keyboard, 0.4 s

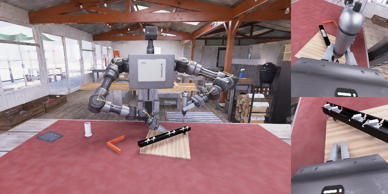R 138 506 1032, 80 58 -12, -14 0 -99, 11. L 250 315 985, -89 46 -2, -3 -1 100, 35. Base. Camera 527, 0 24 97, 100 0 0

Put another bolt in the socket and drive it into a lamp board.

R> f1 s1 L> d3 f24 s4 i4 j2 x35
